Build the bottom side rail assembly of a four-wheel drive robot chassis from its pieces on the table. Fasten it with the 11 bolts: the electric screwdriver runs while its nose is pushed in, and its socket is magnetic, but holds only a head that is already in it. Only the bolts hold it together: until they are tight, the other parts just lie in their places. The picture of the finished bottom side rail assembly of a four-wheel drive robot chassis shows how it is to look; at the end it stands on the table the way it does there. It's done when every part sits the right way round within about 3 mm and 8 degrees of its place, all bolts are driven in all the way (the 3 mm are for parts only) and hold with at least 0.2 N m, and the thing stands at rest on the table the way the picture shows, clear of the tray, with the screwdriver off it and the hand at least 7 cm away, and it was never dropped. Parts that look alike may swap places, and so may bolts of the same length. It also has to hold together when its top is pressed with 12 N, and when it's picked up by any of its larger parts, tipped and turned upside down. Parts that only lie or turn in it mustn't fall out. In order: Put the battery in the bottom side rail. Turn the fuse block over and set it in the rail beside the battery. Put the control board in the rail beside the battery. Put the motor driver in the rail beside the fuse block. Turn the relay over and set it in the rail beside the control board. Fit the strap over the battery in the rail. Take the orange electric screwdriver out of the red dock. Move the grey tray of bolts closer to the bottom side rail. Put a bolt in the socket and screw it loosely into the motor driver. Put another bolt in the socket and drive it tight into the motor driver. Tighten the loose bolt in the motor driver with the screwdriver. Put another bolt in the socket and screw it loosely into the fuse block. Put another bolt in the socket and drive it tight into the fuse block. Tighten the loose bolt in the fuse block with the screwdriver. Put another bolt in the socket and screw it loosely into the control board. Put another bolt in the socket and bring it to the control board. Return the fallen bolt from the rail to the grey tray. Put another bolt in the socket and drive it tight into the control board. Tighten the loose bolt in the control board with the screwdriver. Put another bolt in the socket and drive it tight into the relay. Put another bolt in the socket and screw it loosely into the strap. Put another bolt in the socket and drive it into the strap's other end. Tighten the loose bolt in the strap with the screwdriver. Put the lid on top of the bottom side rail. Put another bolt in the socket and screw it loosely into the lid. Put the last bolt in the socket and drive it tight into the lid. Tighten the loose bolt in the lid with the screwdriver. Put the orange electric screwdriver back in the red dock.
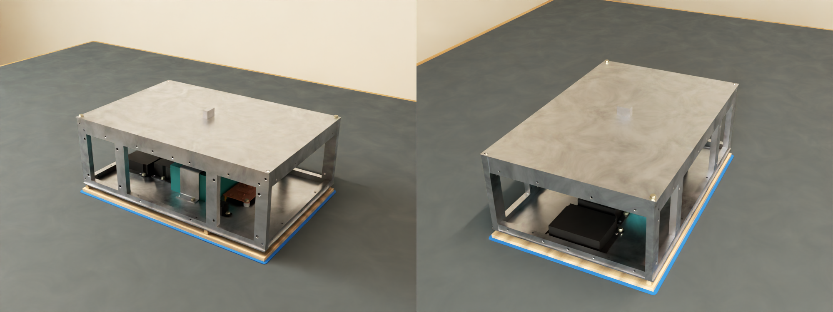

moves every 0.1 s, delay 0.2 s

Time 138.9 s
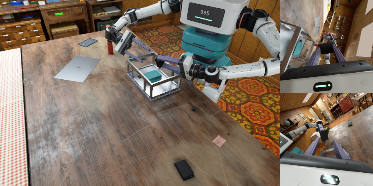C540 R504626480574524436445575464061e482609594 L523628469421515559468407480052e649599423

R486498508524513499500 L499513511467508502500
R486498508523514500500 L499512511467510502500
R487497508522515500500 L500512511468512501500
R487497508521516499500 L500512510469513501500
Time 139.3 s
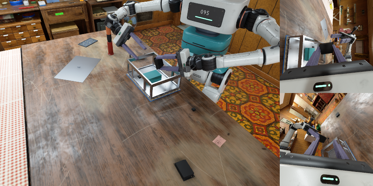C540 R498625483562546436443582503061e481599598 L522633474426540555473408530052e642583422

R486497508520517499500 L501512510470515500500
R486498508519518500500 L501512510470517499500
R485497509519519501500 L501511509471518499500
R485497509518520501500 L501511509473519499500e467459528
